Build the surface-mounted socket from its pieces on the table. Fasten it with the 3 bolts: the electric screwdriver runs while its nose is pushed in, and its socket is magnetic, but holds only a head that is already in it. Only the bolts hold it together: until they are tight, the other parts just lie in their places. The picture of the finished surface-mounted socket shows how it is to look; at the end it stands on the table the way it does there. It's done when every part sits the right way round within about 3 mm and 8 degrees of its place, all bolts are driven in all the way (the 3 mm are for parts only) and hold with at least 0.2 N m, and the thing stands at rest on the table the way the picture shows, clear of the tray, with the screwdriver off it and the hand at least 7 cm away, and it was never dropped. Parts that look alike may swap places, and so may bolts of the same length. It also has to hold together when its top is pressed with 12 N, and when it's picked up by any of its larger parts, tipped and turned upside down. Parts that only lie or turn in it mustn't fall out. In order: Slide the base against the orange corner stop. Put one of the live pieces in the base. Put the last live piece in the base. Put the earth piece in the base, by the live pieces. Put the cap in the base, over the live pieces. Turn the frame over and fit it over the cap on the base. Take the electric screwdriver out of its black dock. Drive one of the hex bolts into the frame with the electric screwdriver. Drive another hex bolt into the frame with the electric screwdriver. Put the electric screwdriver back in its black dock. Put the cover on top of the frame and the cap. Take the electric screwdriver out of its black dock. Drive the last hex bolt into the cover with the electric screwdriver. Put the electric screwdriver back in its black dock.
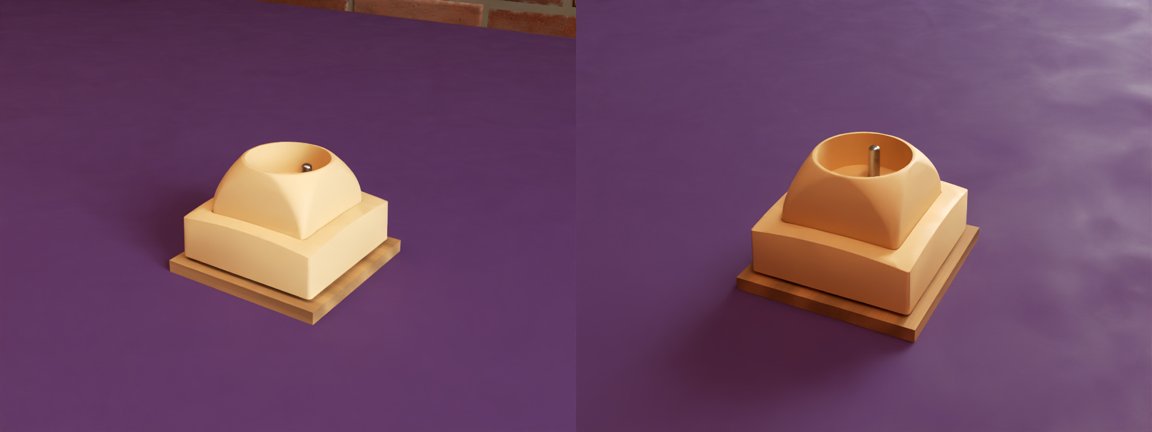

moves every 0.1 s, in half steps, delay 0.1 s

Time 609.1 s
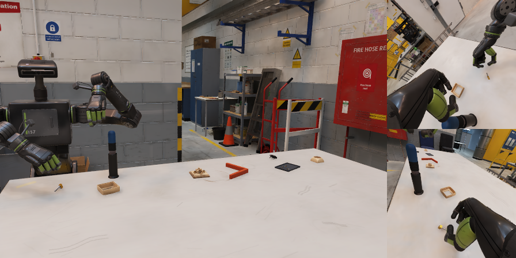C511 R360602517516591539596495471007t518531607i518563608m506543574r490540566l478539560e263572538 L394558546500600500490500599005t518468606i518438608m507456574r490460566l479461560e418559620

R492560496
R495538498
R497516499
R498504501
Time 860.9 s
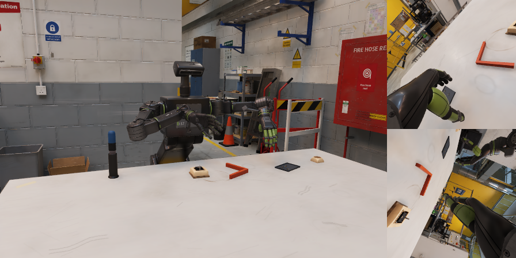C511 R511574591493528404600499492031t568588587i531628612m506640615r479632610l454611595e431573596 L593589610501600500490500599085t515503625i521403625m504403625r488402622l472403606e617550705

R499514509
hold
hold
hold
R498498501
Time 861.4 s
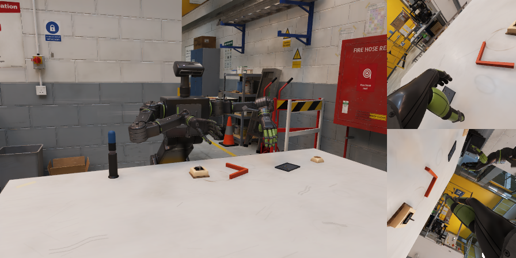C511 R511577593493526404600501493031t568588587i531628612m506640615r479632610l454611595e431574596 L593588610501600500490500600085t515503625i521403625m504403625r488402622l472403606e617550705

B499495500
B496487500
B493477500
B490467500
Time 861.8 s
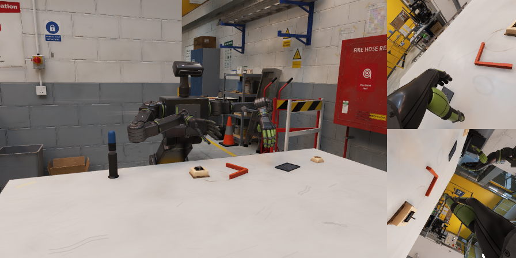C511 R506577592493526404600501493031t568588587i531628612m506640615r479632610l454611595e425574596 L588589609500600500490500600085t515503625i521403625m504403625r488402622l472403606e612550704

B488459500
B486452500
B484446500
B482441500
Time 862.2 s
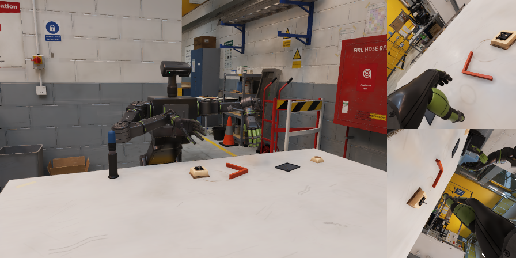C511 R485577591493526404600501493031t568588587i531628612m506640615r479632610l454611595e404574594 L566589608501600500490500600085t515503625i521403625m504403625r488402622l472403606e591550703

B481437500
B481435500
B481434500
B481435500
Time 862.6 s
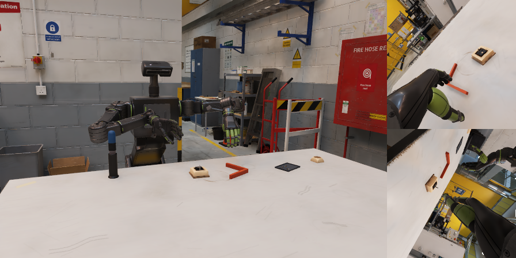C511 R456577588493526404600501493031t568588587i531628612m506640615r479632610l454611595e376574592 L537588606501600500490500600085t515503625i521403625m504403625r488402622l472403606e562550701

B482437500
B483441500
B484446500
B485452500
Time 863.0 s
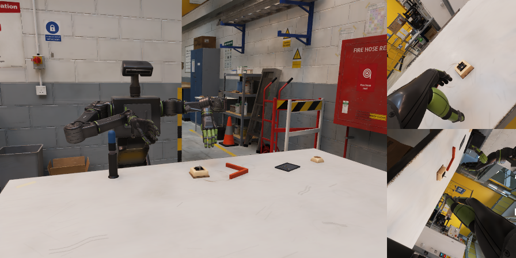C511 R429577586493526404600500493031t568588587i531628612m506640615r479632610l454611595e349574590 L510588603501600500490500600085t515503625i521403625m504403625r488402622l472403606e535550699

B488459500
B491468500
B493477500
B496486500
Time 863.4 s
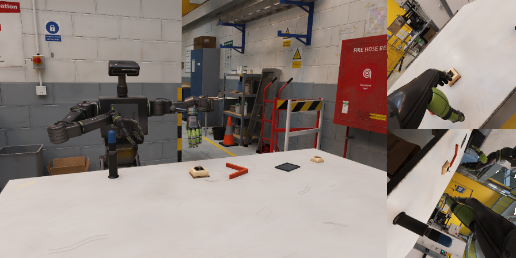C511 R413577585493526404600500493031t568588587i531628612m506640615r479632610l454611595e334574589 L495588602501600500490500600085t515503625i521403625m504403625r488402622l472403606e520550697

hold
hold
hold
hold
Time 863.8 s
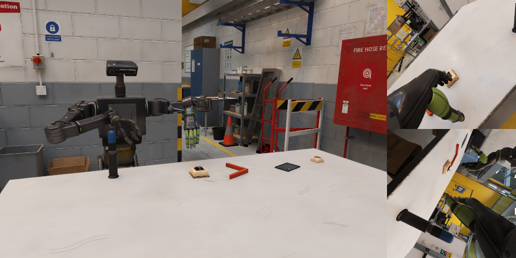C511 R413577585493526404600501493031t568588587i531628612m506640615r479632610l454611595e332574589 L494589602501600500490500600085t515503625i521403625m504403625r488402622l472403606e519550697

hold
hold
hold
hold
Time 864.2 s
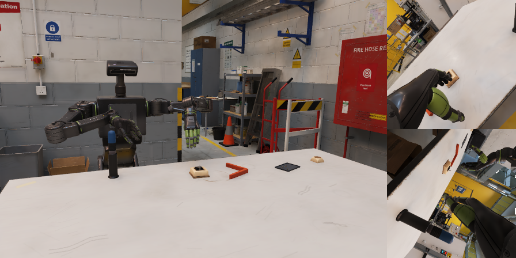C511 R413577585493526404600501493031t568588587i531628612m506640615r479632610l454611595e332574589 L494589602501600500490500600085t515503625i521403625m504403625r488402622l472403606e519550697

hold
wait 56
R493500492
R488504479
R478510459
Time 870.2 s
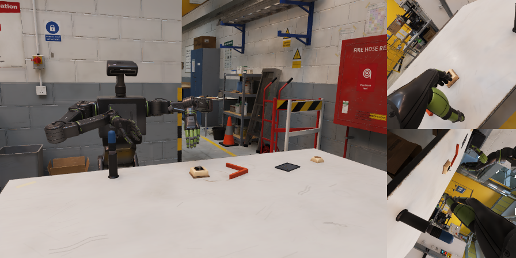C511 R412578584493526404600501493031t568588587i531628612m506640615r479632610l454611595e329575589 L494589602501600500490500600085t515503625i521403625m504403625r488402622l472403606e519550697

R470516441
R465518428
R465518423
R470518426499502498500
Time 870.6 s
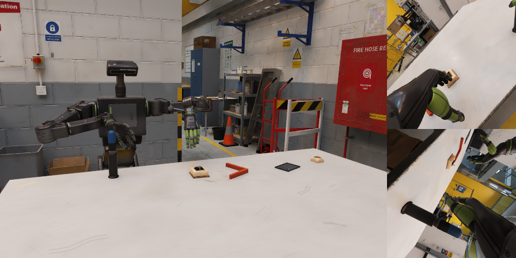C511 R406581570493526404600501493031t568588587i531628612m506640615r479632610l454611595e313575592 L494588602501600500490500600085t515503625i521403625m504403625r488402622l472403606e519550697

R475518433
R483514442e467490510
R488508451
R492504462
